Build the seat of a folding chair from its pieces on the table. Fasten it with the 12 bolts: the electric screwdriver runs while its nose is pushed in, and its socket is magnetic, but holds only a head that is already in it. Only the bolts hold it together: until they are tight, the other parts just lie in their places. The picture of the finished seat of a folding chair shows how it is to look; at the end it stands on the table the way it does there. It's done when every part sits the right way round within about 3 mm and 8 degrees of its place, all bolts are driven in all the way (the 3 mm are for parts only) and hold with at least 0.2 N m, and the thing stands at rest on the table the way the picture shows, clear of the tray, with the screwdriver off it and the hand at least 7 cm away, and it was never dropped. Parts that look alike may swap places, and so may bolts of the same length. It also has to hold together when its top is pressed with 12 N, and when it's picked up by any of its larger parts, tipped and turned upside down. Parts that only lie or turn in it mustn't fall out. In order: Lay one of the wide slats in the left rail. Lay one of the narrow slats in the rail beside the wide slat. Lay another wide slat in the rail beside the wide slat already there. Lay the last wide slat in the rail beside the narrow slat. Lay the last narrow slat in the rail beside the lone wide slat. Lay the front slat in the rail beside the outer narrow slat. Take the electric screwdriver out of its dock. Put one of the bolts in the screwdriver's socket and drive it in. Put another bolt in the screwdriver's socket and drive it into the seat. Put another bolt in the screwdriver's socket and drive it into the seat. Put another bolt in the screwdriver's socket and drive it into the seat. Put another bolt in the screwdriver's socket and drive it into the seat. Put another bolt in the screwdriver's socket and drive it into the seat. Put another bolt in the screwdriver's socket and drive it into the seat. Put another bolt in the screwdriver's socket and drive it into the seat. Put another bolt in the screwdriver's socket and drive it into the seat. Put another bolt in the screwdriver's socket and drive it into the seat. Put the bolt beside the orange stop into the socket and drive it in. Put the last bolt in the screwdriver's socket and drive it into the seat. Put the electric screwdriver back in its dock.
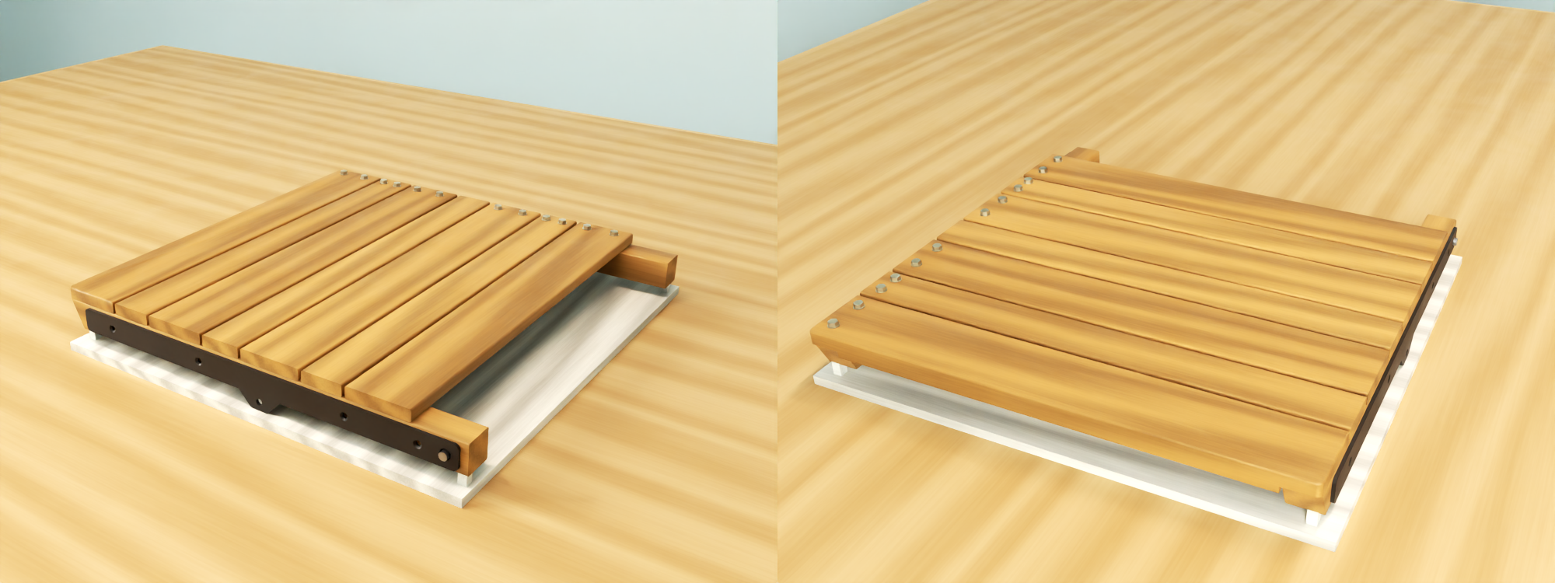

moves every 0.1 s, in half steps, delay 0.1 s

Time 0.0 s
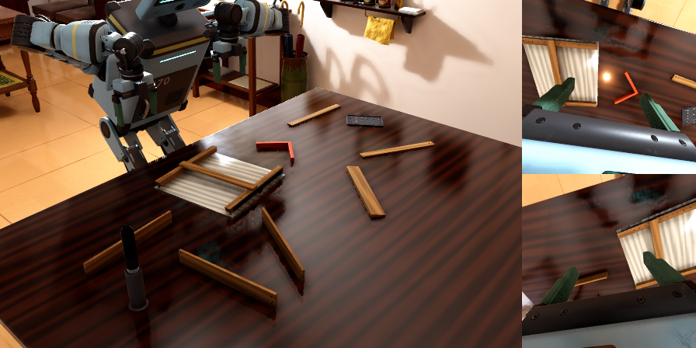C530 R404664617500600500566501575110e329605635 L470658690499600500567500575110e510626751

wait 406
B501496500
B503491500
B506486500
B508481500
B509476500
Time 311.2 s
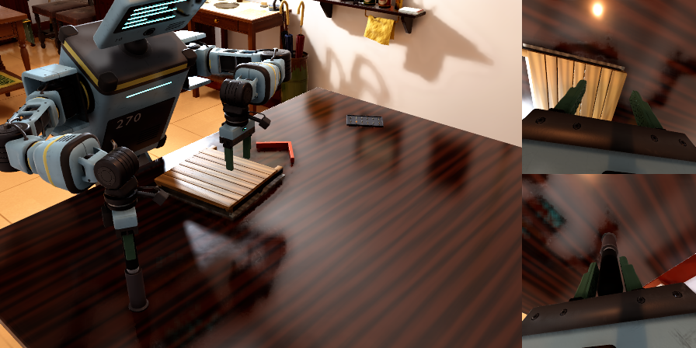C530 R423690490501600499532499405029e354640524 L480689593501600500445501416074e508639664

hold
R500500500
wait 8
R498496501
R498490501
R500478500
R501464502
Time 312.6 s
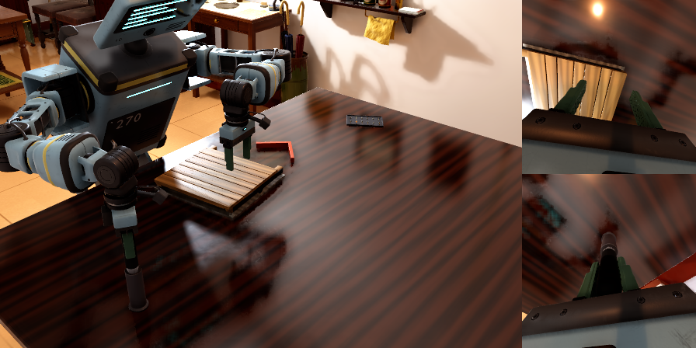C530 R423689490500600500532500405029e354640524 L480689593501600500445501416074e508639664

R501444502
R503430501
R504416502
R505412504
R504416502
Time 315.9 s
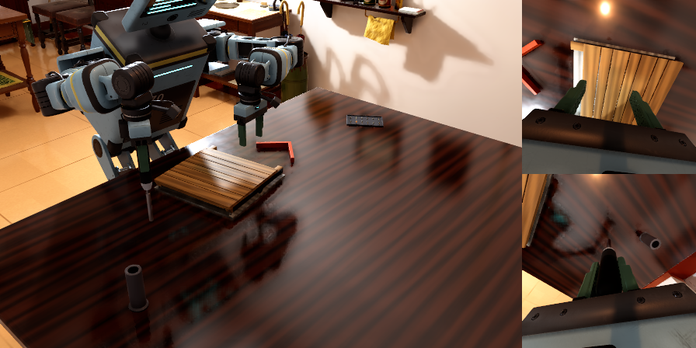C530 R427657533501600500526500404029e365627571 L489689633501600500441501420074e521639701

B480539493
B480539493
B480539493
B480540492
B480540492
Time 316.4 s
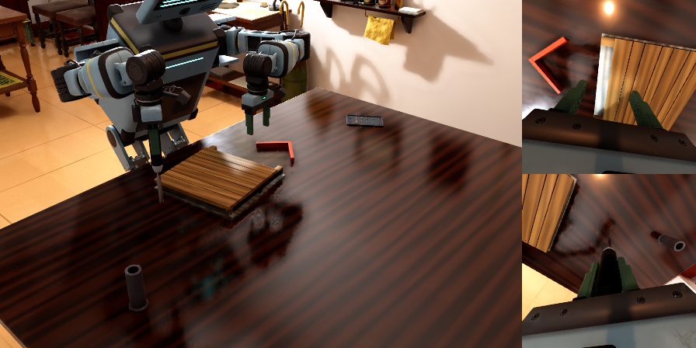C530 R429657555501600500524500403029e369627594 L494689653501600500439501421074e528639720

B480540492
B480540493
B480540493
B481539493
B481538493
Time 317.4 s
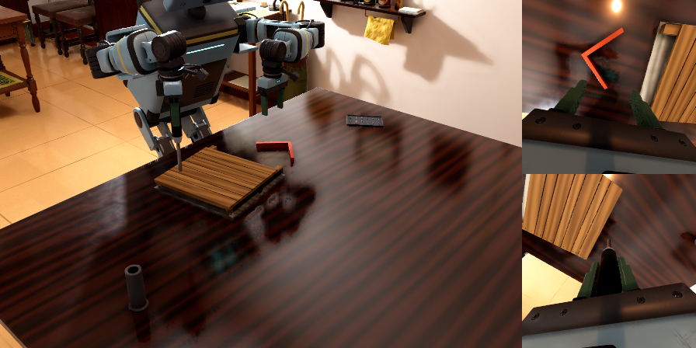C530 R437657598500600500518500402029e379627644 L507689693501600500434501425074e545639759

B485530494
B486528495
R500498500 B487526495
B488524495
B489522496
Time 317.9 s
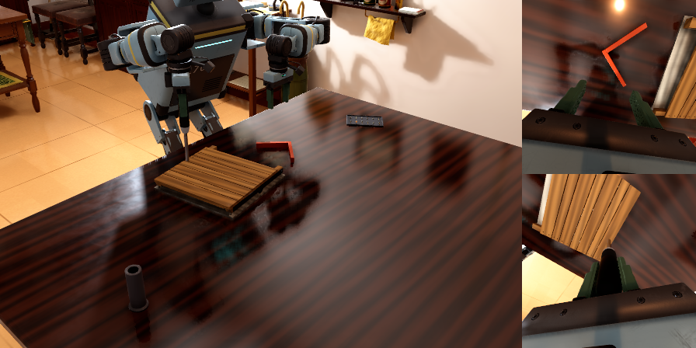C530 R440657612500600500516500401029e383627657 L512689705501600500433501426074e550639770

B490520497
B491518497
B492515497
B493512497
B495510498
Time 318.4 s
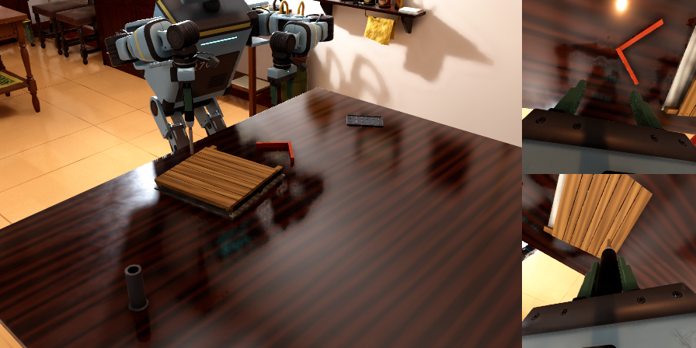C530 R442657622500600500515499401029e386627668 L515689714501600500432501427074e555639779

B497508499
B498505499
hold
hold
hold
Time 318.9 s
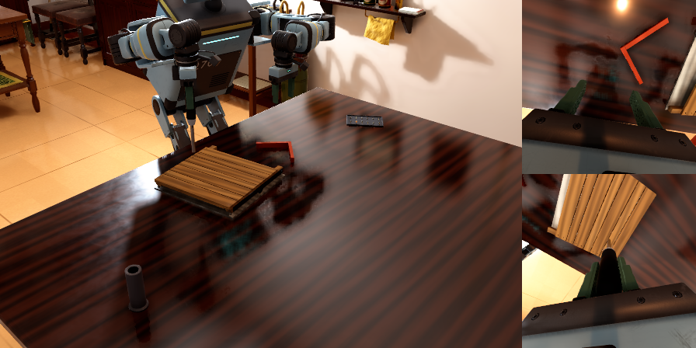C530 R442657625500600500515500401029e387627672 L516689716501600500431501427074e556639782

hold
hold
hold
hold
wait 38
R503498505 L503500501500498500500
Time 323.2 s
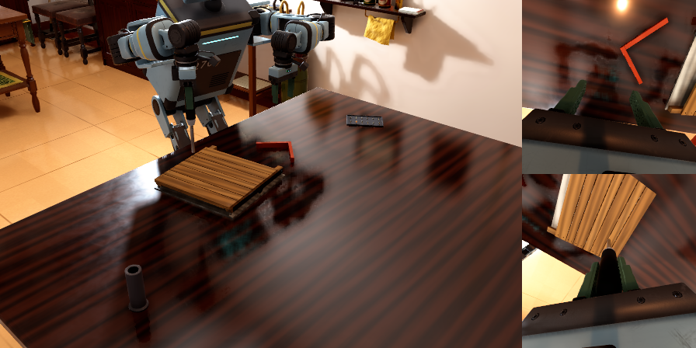C530 R442657625500600500515500401029e387627672 L516689716501600500432501427074e556639782

R509498511500504500500 L507502503500494500500
R520498523500508500500 L521506510500484500495
R532496539500512500500e501490502 L538510518500472500500
R545494554500516500500e505482504 L554514524500462500495
R558492567500522500500 L565516530500454500500
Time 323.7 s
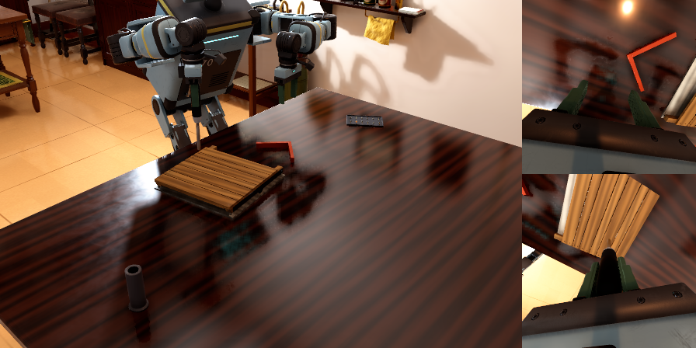C530 R448657631501600499508499400029e387626672 L522690719501600500444501417064e559639785

R565496575501524502500 L571522535500448500495
R572494577500524500500 L575518535500442500500
R573502579502526499500 L575524535500442500495
R570502578502528499500e539488505 L573526531500444500500
R566500579500526500500 L570526531500446500495
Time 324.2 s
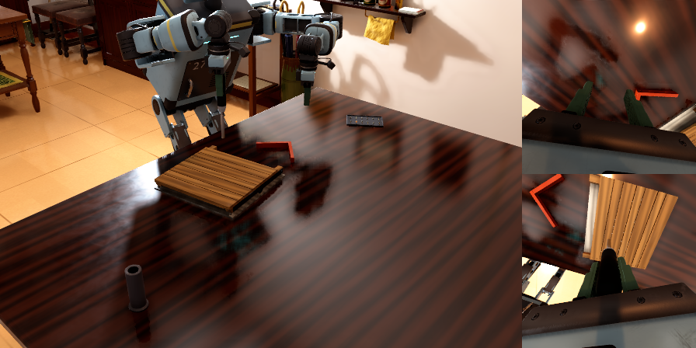C530 R466657652500600500484500401029e394624673 L541696728501600500492501400054e566643799

R565500582500526500500 L570526534500446500500
R563504583500526500500 L573530536500444500495
R561504579500524500500 L578532535500442500500
R559506576502522499500e551488517 L578532535500442500495
R556508571502522499500 L575532535500444500500e509508539
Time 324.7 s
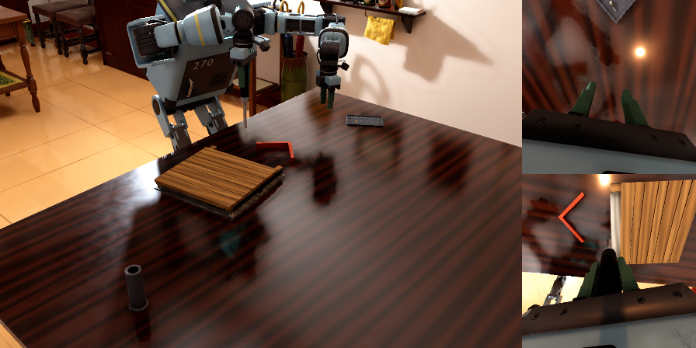C530 R485658676500600499460500408029e410620676 L563705738500600501549501413039e571648815

R555506567500522500500 L571530535500446500495
R556502564500520500500 L570524534499448498500
R556508564500520500500 L568534539502446499495
R555506562500522500500 L570536538500444500500
R551506560500520500500 L563540535500450500495
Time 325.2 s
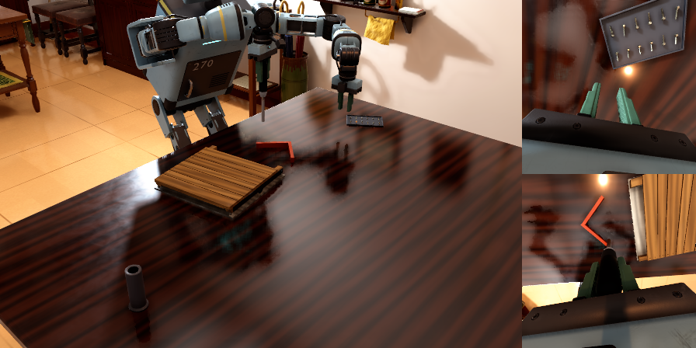C530 R499660692500600499444499417029e422618681 L581713747500600501583501444029e572649823

R545506554500516500500 L555538526500460500500
R536506544500512500500 L538538514500474500495
R524502530499508498500 L520538506499486498500
R513498516499506498500 L509530503501494497495
L502518503
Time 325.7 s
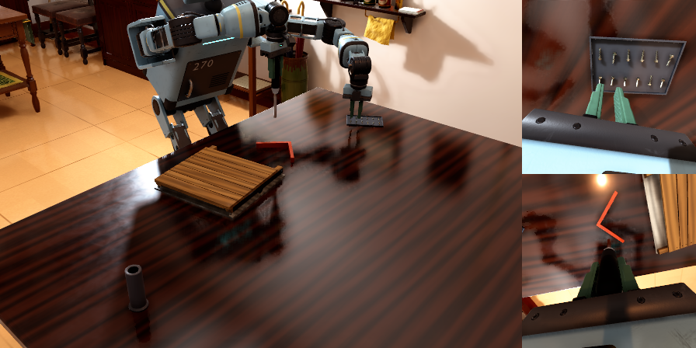C530 R509662704500600499434499425029e434617688 L592724752500600501595500469014e572655826

L498510501500500500496
hold
hold
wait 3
L500500500500500500503
hold
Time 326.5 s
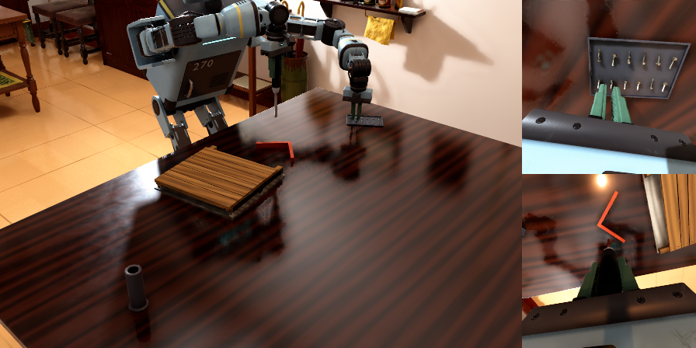C530 R509661704501600499433499425029e434617688 L592726752500600501595500469011e572655826

L500500500500500500496
hold
hold
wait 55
L502502499500498500500
L502506499500496500500
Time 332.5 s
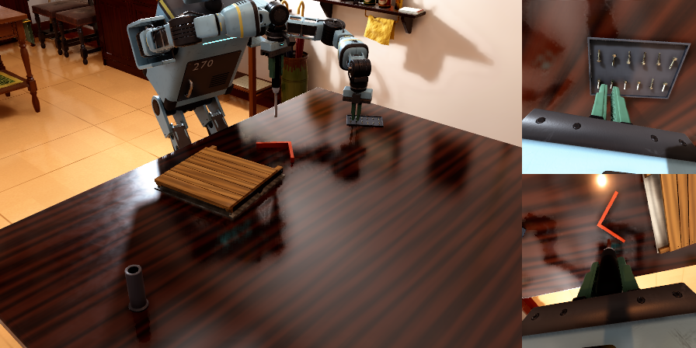C530 R509661704501600499433499425029e434617688 L592726752500600501595500469008e572655825

L503508498500496500500
L503508498500496500500
L502508499500494500500
L502508499
L503508501500498500500
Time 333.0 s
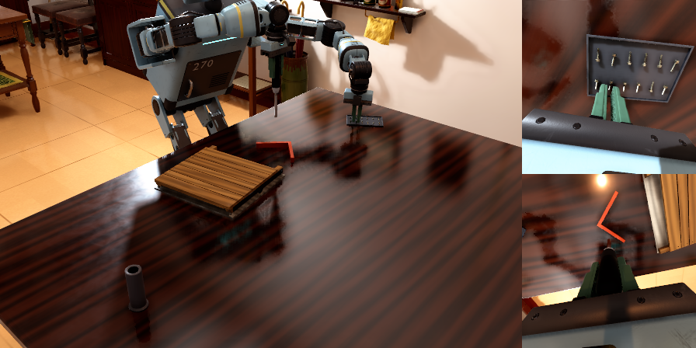C530 R509661704501600499433499425029e434617688 L592728752500600501597501474008e572656824

L500508500
L500506500
L500506500
L501506502
hold
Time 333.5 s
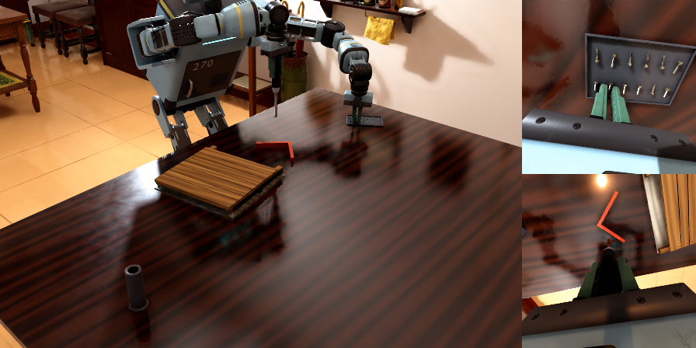C530 R509661704501600499433499425029e434617688 L593730752500600501597501474008e572657824

L501504502
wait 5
Le493540504
L501504502500500500497
hold
L500504500500500500497
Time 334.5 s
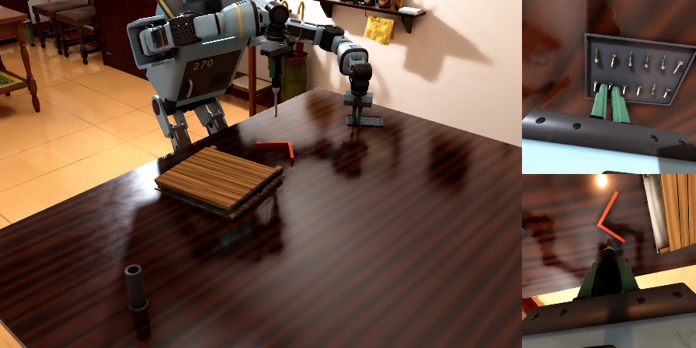C530 R509661704501600499433499425029e434617688 L593730752500600501597501474003e571662825

hold
hold
L500504500500500500504
hold
hold
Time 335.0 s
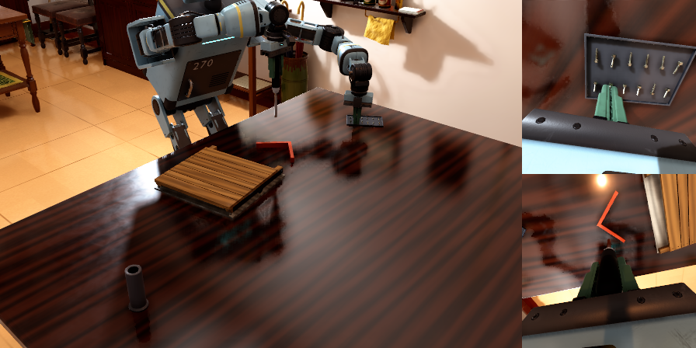C530 R508661704501600499433499425029e434617688 L593730752500600501597501474002e571662825

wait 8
L500502500
L498498501
L498488501
L499474498500502500500
L494466494497510502500
L482464490493520504500
L472466487488534508500
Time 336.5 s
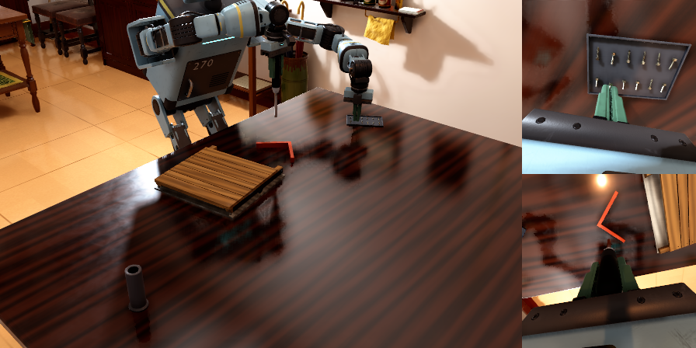C530 R509661704501600499433499425029e434617688 L592724751499600499595501469002e572660826

L464476481483548511500
L460486478480556510500
L457490478478556510500
L457492478476556506500
L454492477473558506500
